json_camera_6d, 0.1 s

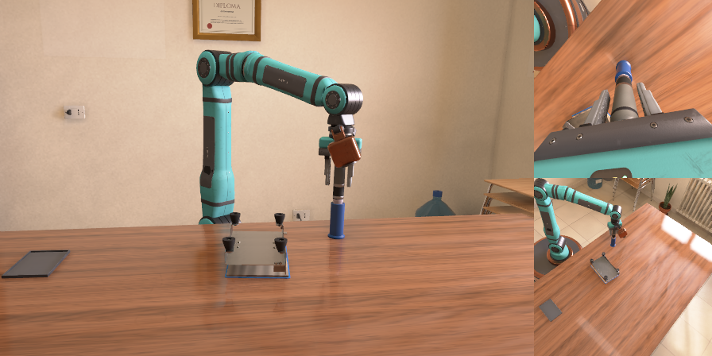R 198 10 1220, -2 98 20, 96 7 -26, 48. Base. Camera 418, 2 -98 -21
{"arm": {"position": [0.198, 0.010, 1.220], "rotation": [0.270, -0.191, 0.944, 0.963, 0.072, -0.261], "gripper": 0.048}, "base": [0.000, 0.000, 0.000]}

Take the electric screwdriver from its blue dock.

{"arm": {"position": [0.199, 0.011, 1.221], "rotation": [0.270, -0.191, 0.944, 0.963, 0.072, -0.261], "gripper": 0.048}, "base": [0.000, 0.000, 0.000]}
